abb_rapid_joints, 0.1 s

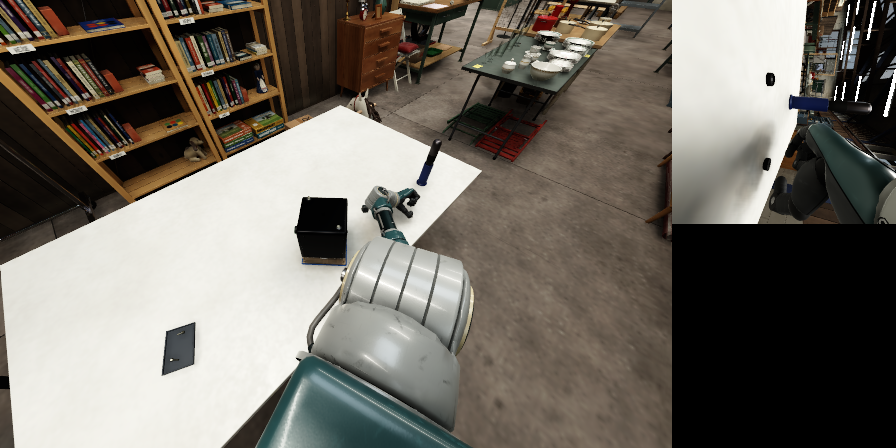R joints -7 30 53 62 -40 -69 26, 65 -753 28, -77 -13 -62, 11 -99 7, 17, tips 17 24 106, 17 69 108, 6 44 74, -10 41 66, -21 39 59. Torso joints 760. Base. Head -64 52. Camera 84 -74 714, 27 -55 -79, -90 -44 0
MoveAbsJ [-7.3,29.8,52.9,61.9,-40.4,-68.6,26.4], vmax, fine, tool0;
g_MoveTo 17.1;
Set_thumb [16.7,24.5,106.2];
Set_index [17.1,69.4,107.8];
Set_middle [6.5,43.8,74.1];
Set_ring [-9.8,40.6,66.1];
Set_little [-21.0,39.3,59.2];
Set_torso [760.1];
Set_base [0.0,0.0,0.0];
Set_head [-63.8,52.1];

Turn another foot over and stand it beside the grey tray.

MoveAbsJ [-5.9,30.4,52.1,58.9,-41.9,-68.9,28.5], vmax, fine, tool0;
g_MoveTo 17.3;
Set_thumb [16.6,24.6,106.2];
Set_index [17.2,69.5,107.8];
Set_middle [6.5,43.8,74.2];
Set_ring [-9.8,40.6,66.2];
Set_little [-20.8,39.3,58.7];
